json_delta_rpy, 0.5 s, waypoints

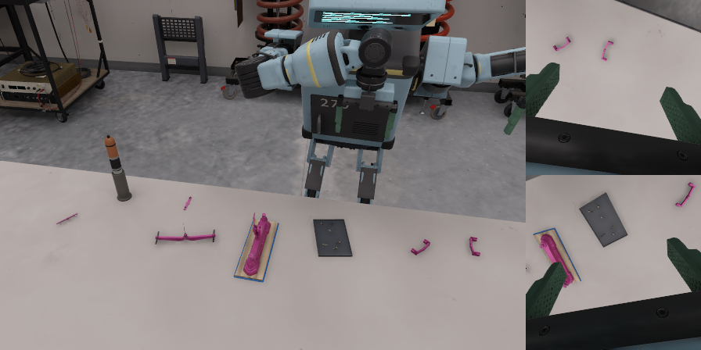R 429 46 350, 0 1 -100, 0 100 1, 110. L 327 457 342, 4 -16 -99, -15 98 -16, 110. Base. Camera 1338 33 861, -77 -21 -60, -26 97 0

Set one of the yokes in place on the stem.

{"right": {"position": {"x": 0.0, "y": 0.2, "z": 0.4}, "rotation": {"roll": -0.1, "pitch": 0.0, "yaw": 0.0}}, "left": {"position": {"x": 7.5, "y": -1.7, "z": -27.0}, "rotation": {"roll": -5.0, "pitch": -0.2, "yaw": 0.6}}, "base": {"forward": 0.1, "left": 0.1, "turn_left": 0.0}}
